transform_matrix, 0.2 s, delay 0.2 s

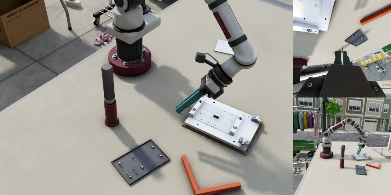R 356 -173 111, -46 -52 -72, 45 -84 32, 6. Camera 716 -785 821, -45 57 -69, 77 63 1
matrix: 0.769 0.446 -0.458 0.356 0.178 -0.838 -0.516 -0.173 -0.613 0.316 -0.724 0.111; gripper: 0.006

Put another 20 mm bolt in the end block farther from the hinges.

matrix: 0.461 0.746 -0.480 0.355 0.225 -0.621 -0.750 -0.103 -0.858 0.238 -0.455 0.107; gripper: 0.000
